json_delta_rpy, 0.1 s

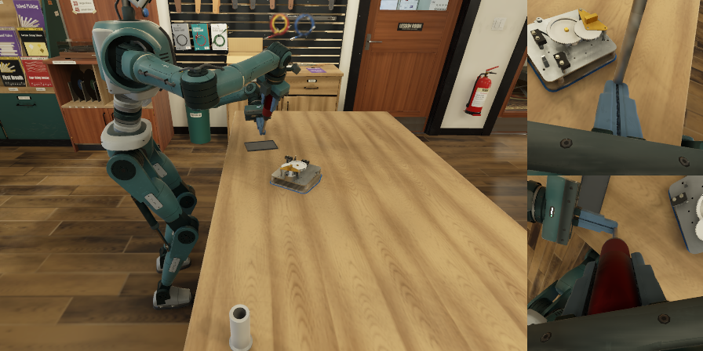R 476 -209 286, 0 50 -87, 53 -73 -42, 36. L 475 -118 147, 0 -82 -58, -100 0 0, 1. Base. Camera 204 -1240 605, 21 84 -50, 97 -23 1

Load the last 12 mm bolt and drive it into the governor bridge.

{"right": {"grip": 0.00}, "left": {"grip": 0.08}}
